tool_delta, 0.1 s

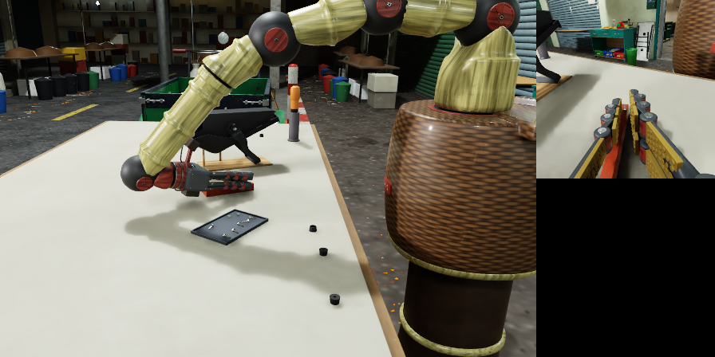R -61 365 1091, 80 23 55, 56 0 -83, 12. Base. Camera 400, 0 31 95, 100 -1 0

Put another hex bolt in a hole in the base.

R499500500500500500488
